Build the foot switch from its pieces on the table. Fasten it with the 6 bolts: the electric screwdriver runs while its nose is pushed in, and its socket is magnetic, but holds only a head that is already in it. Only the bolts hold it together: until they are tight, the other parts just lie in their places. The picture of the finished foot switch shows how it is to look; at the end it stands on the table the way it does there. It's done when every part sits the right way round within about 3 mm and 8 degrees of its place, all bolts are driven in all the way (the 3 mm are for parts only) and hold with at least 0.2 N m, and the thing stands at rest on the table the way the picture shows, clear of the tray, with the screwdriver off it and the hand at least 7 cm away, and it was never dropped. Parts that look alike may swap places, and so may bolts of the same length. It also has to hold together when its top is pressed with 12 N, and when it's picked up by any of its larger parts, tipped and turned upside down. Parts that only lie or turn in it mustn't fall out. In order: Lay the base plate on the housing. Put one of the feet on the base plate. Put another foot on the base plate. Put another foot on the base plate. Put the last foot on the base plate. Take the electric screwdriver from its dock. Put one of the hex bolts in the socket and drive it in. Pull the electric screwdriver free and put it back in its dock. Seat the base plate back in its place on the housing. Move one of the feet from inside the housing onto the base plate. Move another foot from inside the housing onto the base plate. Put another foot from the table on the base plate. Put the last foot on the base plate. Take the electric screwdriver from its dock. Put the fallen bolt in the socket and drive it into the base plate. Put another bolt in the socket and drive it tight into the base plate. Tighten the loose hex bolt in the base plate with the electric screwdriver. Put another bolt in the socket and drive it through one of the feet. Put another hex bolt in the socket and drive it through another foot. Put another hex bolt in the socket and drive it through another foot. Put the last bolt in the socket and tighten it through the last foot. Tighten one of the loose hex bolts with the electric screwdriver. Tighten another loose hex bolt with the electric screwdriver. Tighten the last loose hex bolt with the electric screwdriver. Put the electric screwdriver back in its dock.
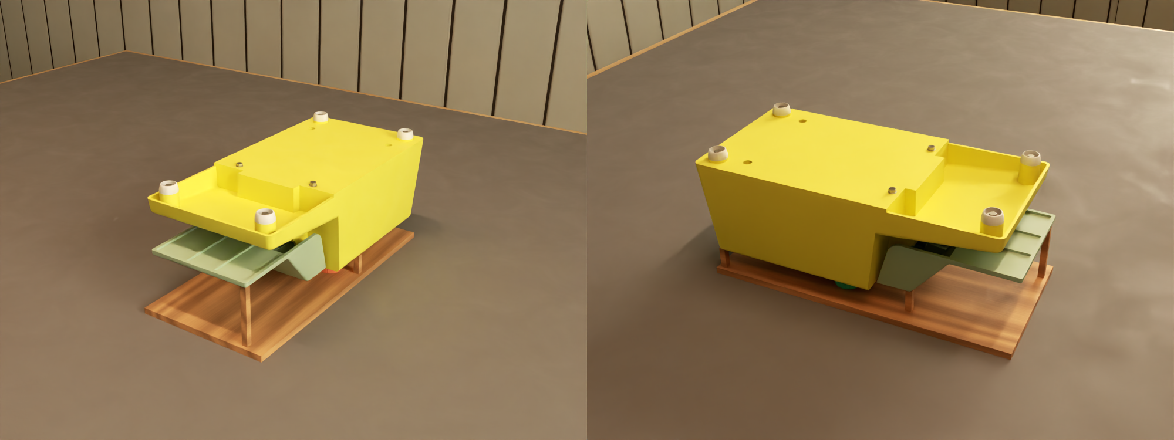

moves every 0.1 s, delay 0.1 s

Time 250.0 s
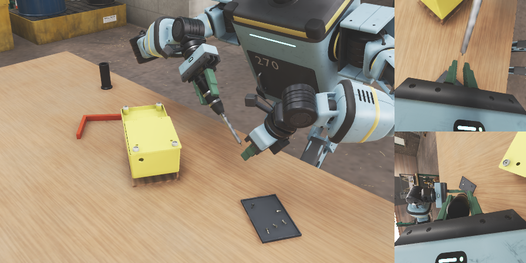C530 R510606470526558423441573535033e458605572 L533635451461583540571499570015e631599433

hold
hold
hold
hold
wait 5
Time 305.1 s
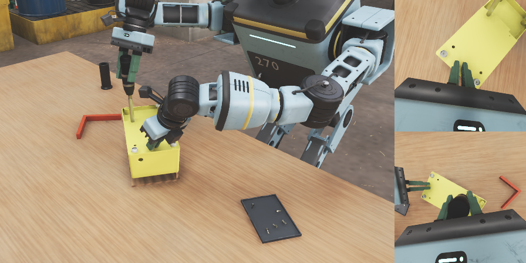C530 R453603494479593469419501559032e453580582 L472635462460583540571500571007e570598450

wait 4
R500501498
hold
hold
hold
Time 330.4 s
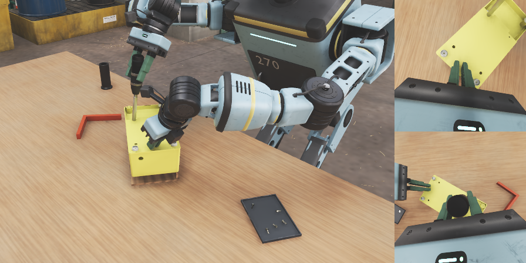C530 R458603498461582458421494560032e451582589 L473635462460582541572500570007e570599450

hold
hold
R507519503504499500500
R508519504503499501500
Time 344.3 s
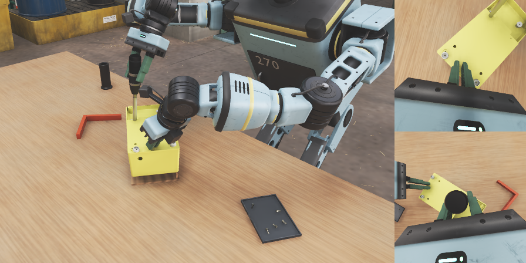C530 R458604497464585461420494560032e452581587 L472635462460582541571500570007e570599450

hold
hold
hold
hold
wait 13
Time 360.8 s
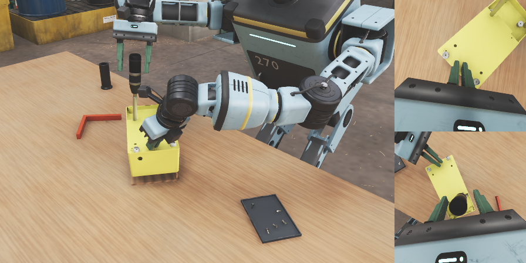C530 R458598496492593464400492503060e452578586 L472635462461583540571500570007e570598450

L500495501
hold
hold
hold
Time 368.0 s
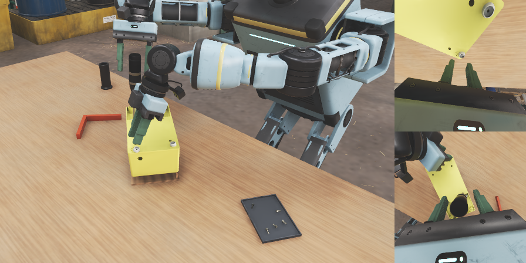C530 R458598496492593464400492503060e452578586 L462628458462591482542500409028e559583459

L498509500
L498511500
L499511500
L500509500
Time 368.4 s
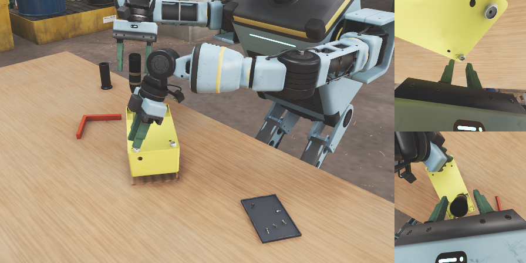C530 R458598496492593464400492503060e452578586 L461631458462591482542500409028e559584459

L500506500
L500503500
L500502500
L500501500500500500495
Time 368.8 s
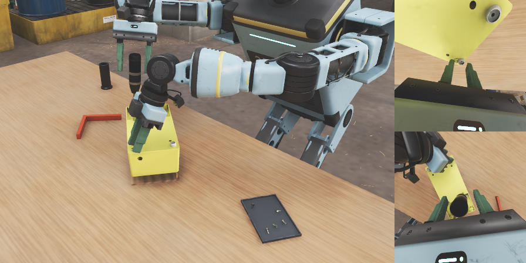C530 R458598496492593464400492503060e452578586 L461634457462591482542500409028e559586459

hold
hold
L500500500500500500495
hold
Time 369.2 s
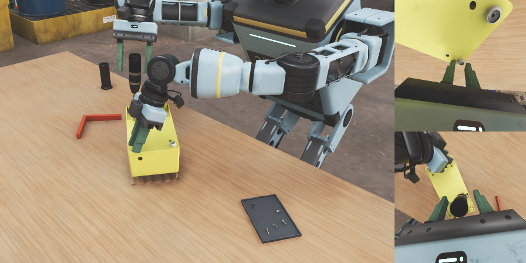C530 R458598496492593464400492503060e452578586 L461634457462591482542500409023e559586459

L500500500500500500495
hold
hold
L500500500500500500495
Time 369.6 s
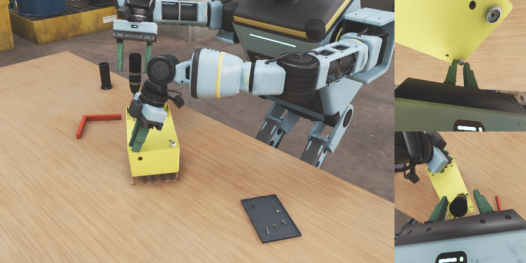C530 R458598496492593464400492503060e452578586 L461634457462591482542500409016e559586459

hold
hold
hold
hold
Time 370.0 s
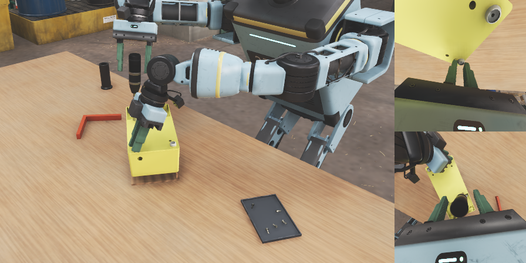C530 R458598496492593464400492503060e452578586 L461634457462591482542500409016e559586459

hold
hold
L500499500
L500496500
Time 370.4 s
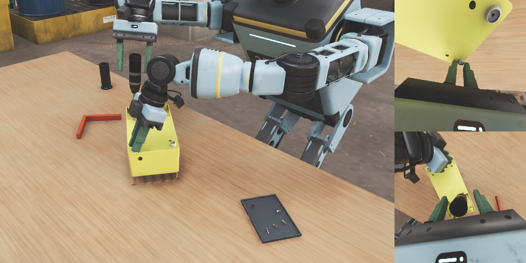C530 R458598496492593464400492503060e452578586 L461634457462591482542500409016e559586459

L501494501
L504492504
L509493508
L515495513
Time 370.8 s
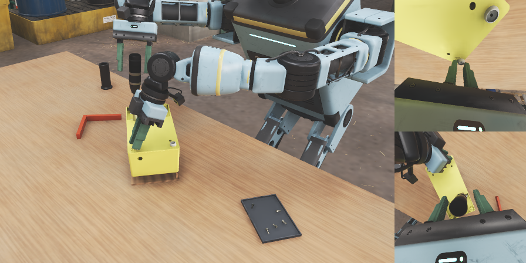C530 R458598496492593464400492503060e452578586 L462632458462591482542500409016e560585459

L519498517
L520499519
L518501518
L514503514
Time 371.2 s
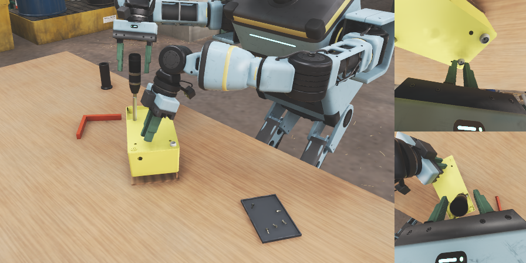C530 R458598496492593464400492503060e452578586 L470631465462591482543500409016e565583454

L510505509
L505505505
L502504502
hold
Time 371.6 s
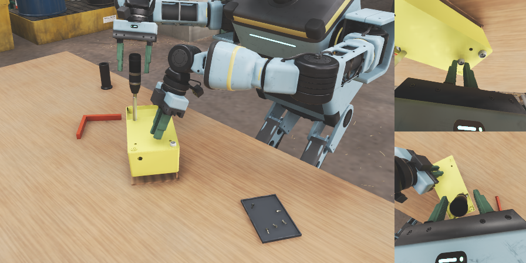C530 R458598496492593464400492503060e452578586 L474632469462591482542500409016e567584452

hold
hold
hold
hold
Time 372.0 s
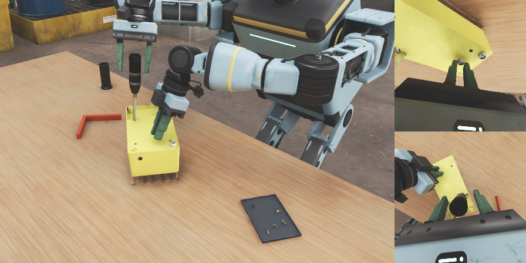C530 R458598496492593464400492503060e452578586 L474633470462591482542500409016e567584451

hold
hold
hold
hold
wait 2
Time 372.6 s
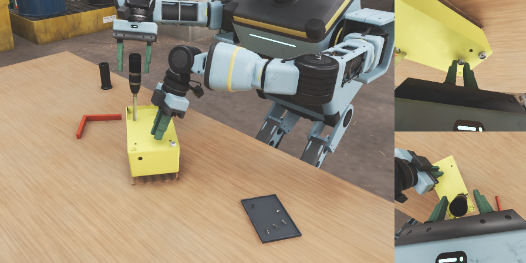C530 R458598496492593464400492503060e452578586 L474633470462591482542500409016e567584451

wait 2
L500501500
L500503500
L500504500
L500504500
hold
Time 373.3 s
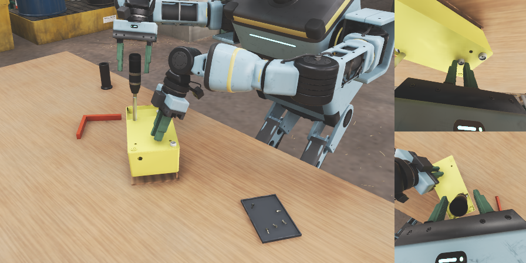C530 R458598496492593464400492503060e452578586 L474634470462591482542500409016e567585451

hold
L500501500
hold
hold
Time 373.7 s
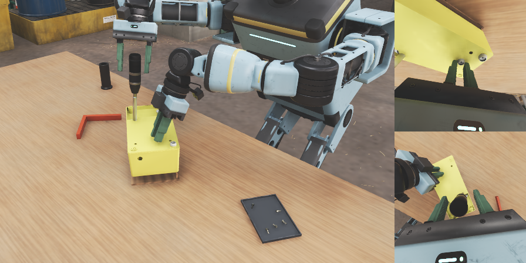C530 R458598496492593464400492503060e452578586 L474634470462591482542500409016e567585451

hold
L500501500500500500515
L500501500500500500512
L500500500
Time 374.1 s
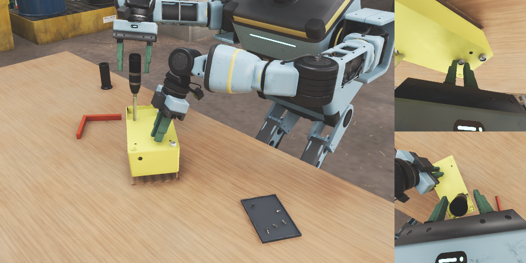C530 R458598496492593464400492503060e452578586 L474634470462591482542500409022e567585451

hold
hold
hold
hold
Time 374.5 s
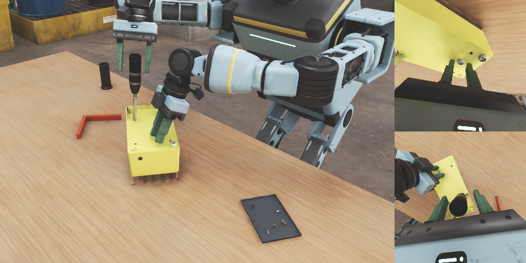C530 R458598496492593464400492503060e452578586 L474634470462591482542500409028e567585451

hold
hold
hold
hold
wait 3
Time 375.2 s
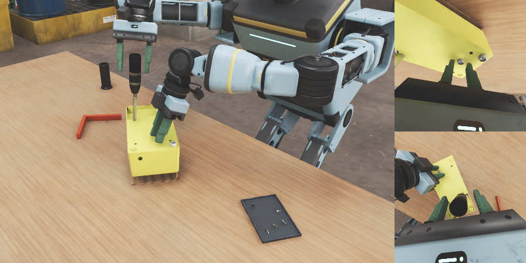C530 R458598496492593464400492503060e452578586 L474634470462591482542500409028e567585451

hold
hold
hold
hold
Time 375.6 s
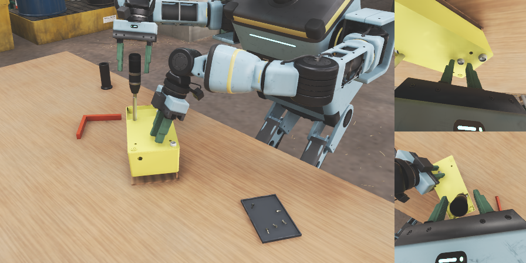C530 R458598496492593464400492503060e452578586 L474634470462591482542500409028e567585451

hold
hold
hold
hold
hold
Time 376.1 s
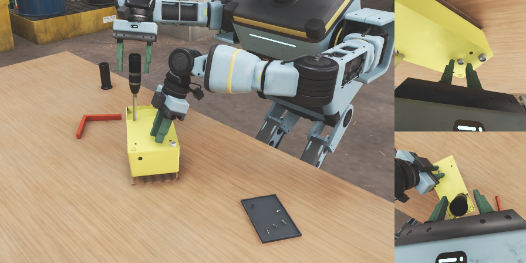C530 R458598496492593464400492503060e452578586 L474634470462591482542500409028e567585451

hold
hold
hold
hold
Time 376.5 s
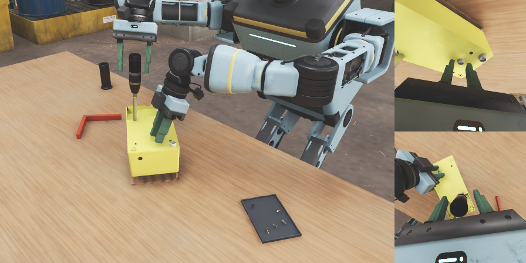C530 R458598496492593464400492503060e452578586 L474634470462591482542500409028e567585451

hold
hold
hold
hold
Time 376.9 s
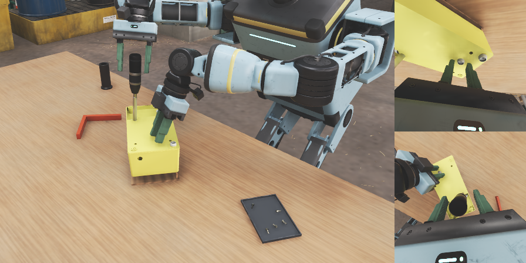C530 R458598496492593464400492503060e452578586 L474634470462591482542500409028e567585451

hold
hold
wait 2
L500498500
L500495500
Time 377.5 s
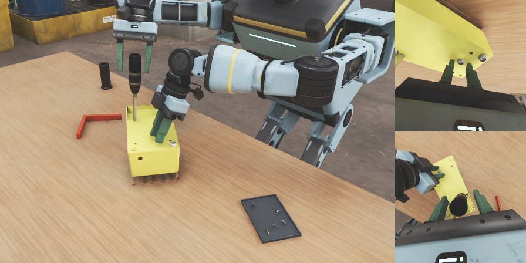C530 R458598496492593464400492503060e452578586 L474634470462591482542500409028e567585451

L498490499503496501500
L496486499506492503500
L493482498510486504500
L491481496514480505500
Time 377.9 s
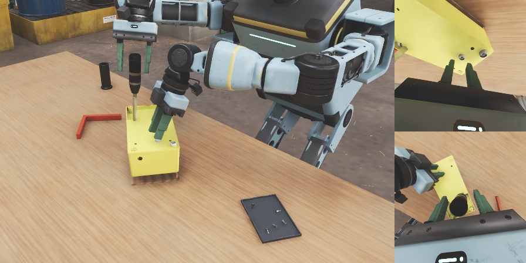C530 R458598496492593464400492503060e452578586 L473630470461591484548505412028e567584451

L488481496518476506500
L486482497521474507500
L484483498521473506500
L483484499522472505495
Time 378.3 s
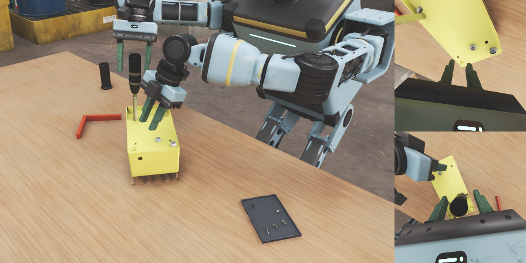C530 R458598496492593464400492503060e452578586 L468622468458590493572529438028e566584453

L482486500522473504500
L482489502522473503495
L482495506523473502500
L483500509524473501495
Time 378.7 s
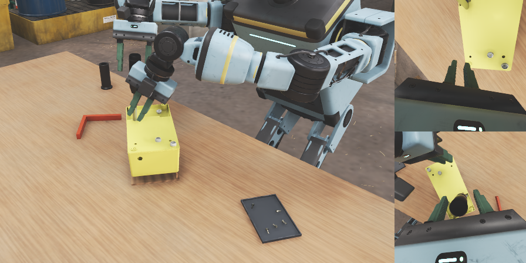C530 R458598496492593464400492503060e452578586 L461616468453588504587547485018e562584457

L487507511524474500500
L491512513524474499497
L495516513524475498500
L498518513524475497497
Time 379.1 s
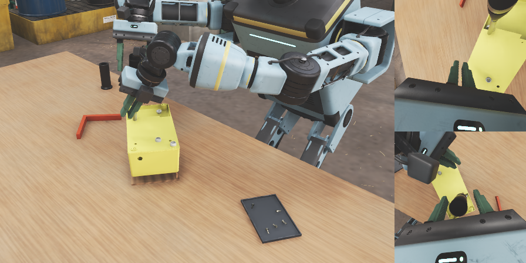C530 R458598496492593464400492503060e452578586 L455619473449585516583543536009e558588460

L501519513524476496500
L502519512524477495500
L503519510521480495500
L503517508516485496500
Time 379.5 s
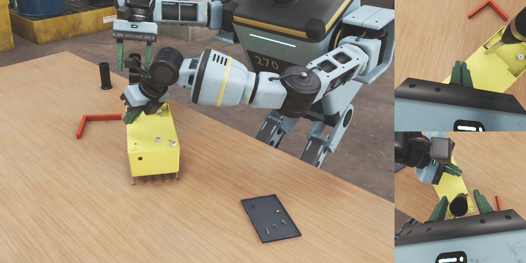C530 R458598496492593464400492503060e452578586 L455627478447580527564517575002e560597459

L502513505511490498500
L501509503506495499500
L501505501502498499500
hold
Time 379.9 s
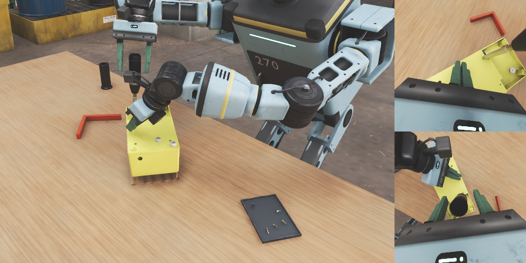C530 R458598496492593464400492503060e452578586 L456632481445577532551500586002e562602458

L500501500
hold
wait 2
R501500501
R502501501500500500460
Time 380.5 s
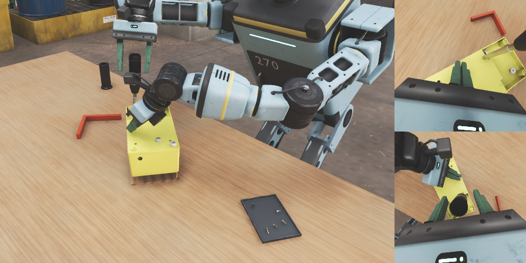C530 R458598496492593464400492503060e452578586 L456633481445577532550500586002e562603458

R501501501500500500460
R500500501500500500460
R500500500500500500461
hold
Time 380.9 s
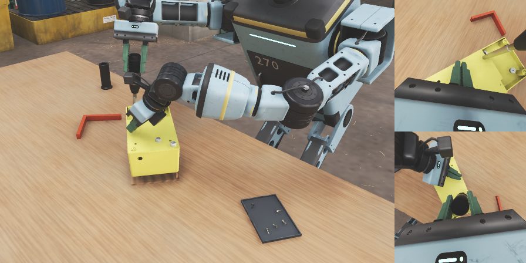C530 R459598497492593464400492503033e452578586 L456633481445577532550500586002e562603458

hold
hold
hold
hold
hold
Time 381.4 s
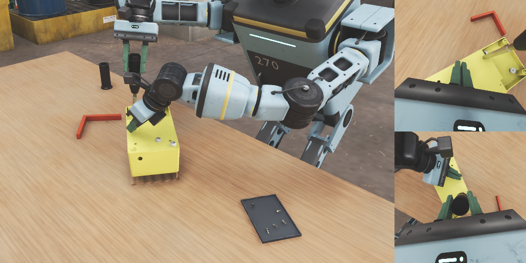C530 R459598497492593464400492503033e452578586 L456633481445577532550500586002e562603458

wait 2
L500502500
L500505500
L500507500
L500507500
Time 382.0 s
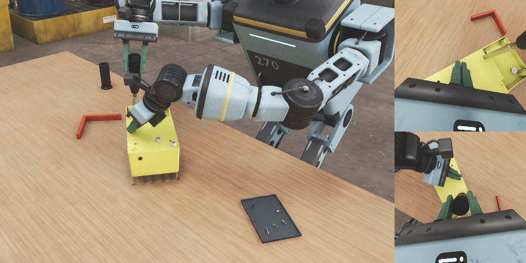C530 R459598497492593464400492503033e452578586 L456635481445577532550500586002e562603458

L500507500
L500510500
L500513500
L500515500
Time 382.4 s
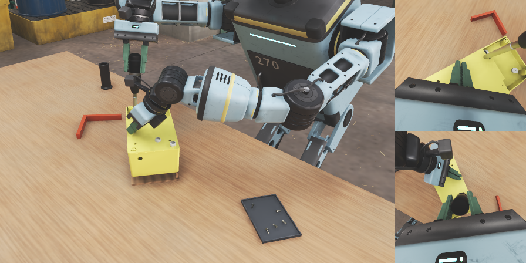C530 R459598497492593464400492503033e452578586 L456635481444576532550501586002e563604458

L500517500
hold
L500518500
hold
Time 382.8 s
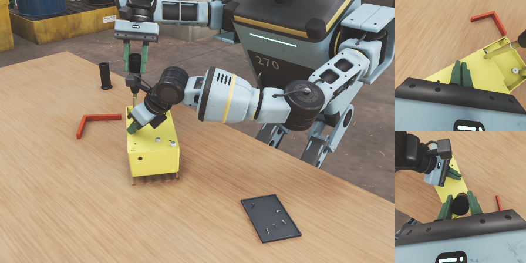C530 R459598497491593464400492503033e452578586 L456635481443576532550501586002e563604458

hold
hold
hold
hold
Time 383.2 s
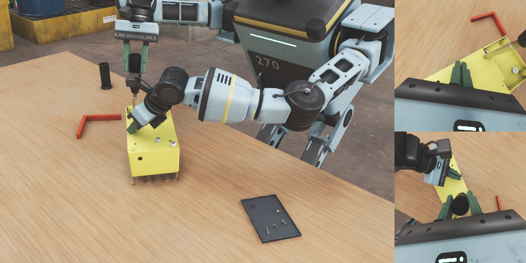C530 R459598497491593464400492503033e452578586 L456635481443576532550501586002e563605458

hold
hold
hold
hold
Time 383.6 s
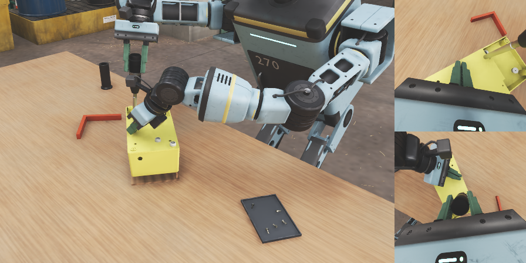C530 R459598497491593464400492503033e452578586 L456635481443576532550501586002e563605458

hold
hold
hold
hold
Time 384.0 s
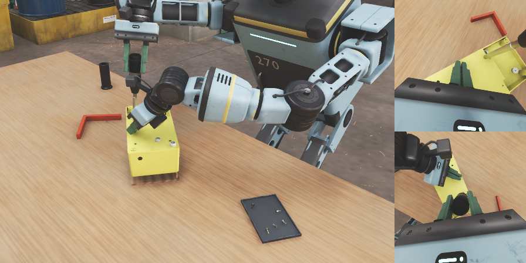C530 R459598497491593464400492503033e452578586 L456635481443576533550501586002e563605458

hold
hold
hold
hold
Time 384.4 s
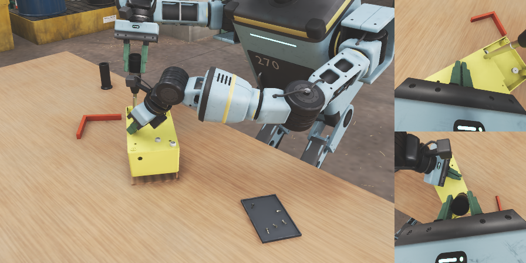C530 R459598497491593464400492503033e452578586 L456635481443576533550501586002e563605458

hold
hold
hold
hold
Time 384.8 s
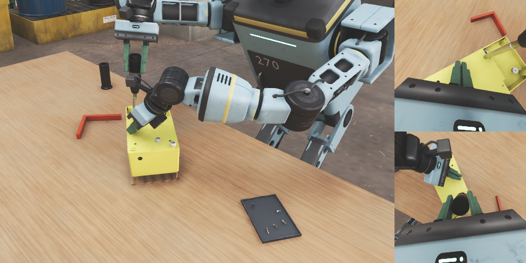C530 R459598497491593464400492503033e452578586 L456635481443576533550501586002e563605458

hold
hold
hold
hold
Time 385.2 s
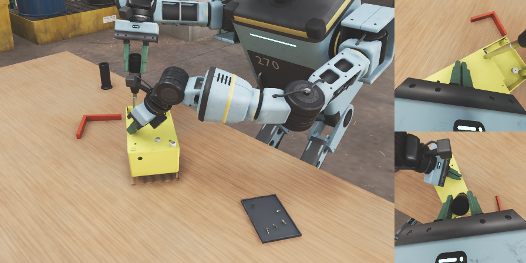C530 R459598497491593464400492503033e452578586 L456635481443576533550501586002e563605458

hold
hold
hold
hold
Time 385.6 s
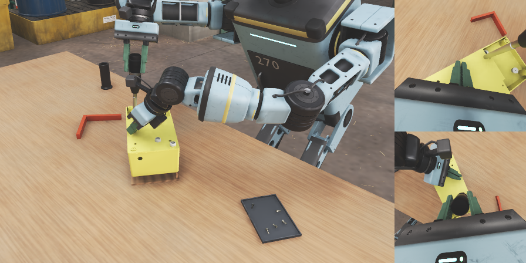C530 R459598497491593464400492503033e452578586 L456635481443576533550501586002e563605458

hold
hold
hold
hold
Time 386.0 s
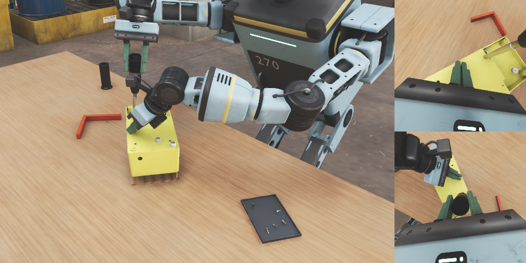C530 R459598497491593464400492503033e452578586 L456635481443576533550501586002e563605458

hold
hold
R500501500 L500519500
R500503500500500500500
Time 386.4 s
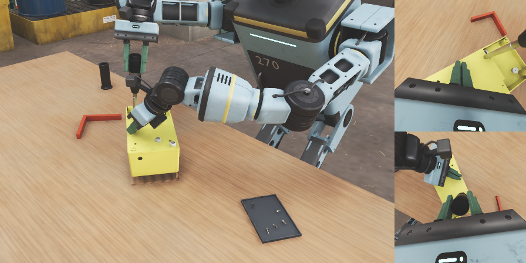C530 R459598497491593464400492503033e452578586 L456635481443576532550501586002e563605458

R501505501 L500520500
R501507501500500501500
R501508500
hold
